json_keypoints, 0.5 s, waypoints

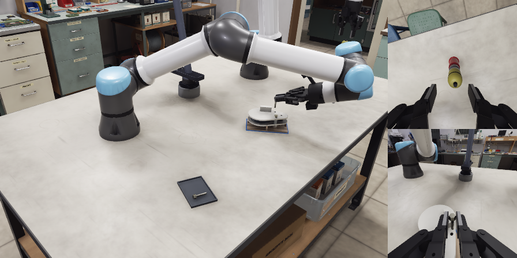R 448 44 114, -90 -29 -32, -31 95 1, 13. L 379 708 229, 0 0 -100, 96 -26 0, 56. Camera 1018 -997 628, -61 62 -50, 71 70 0
{"right": {"points": [555.8, 78.8, 152.5, 452.9, 27.8, 113.9, 442.5, 59.4, 114.1]}, "left": {"points": [379.8, 708.2, 348.8, 415.9, 698.3, 228.6, 342.6, 718.3, 229.0]}}

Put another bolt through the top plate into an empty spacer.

{"right": {"points": [557.8, 79.0, 147.1, 453.3, 34.0, 107.7, 447.0, 53.0, 107.6]}, "left": {"points": [379.7, 708.3, 348.8, 415.8, 698.4, 228.6, 342.4, 718.4, 229.0]}}
